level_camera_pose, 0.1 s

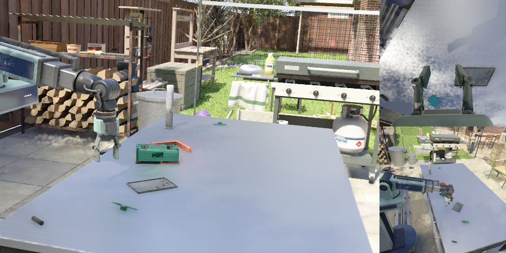R -257 462 1476, 1 100 1, 82 -2 57, 56. Base. Camera 555, 1 23 97, 100 -5 0
R436615619501600501582498557056 B500500500

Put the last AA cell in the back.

R430617603501600500594499534056
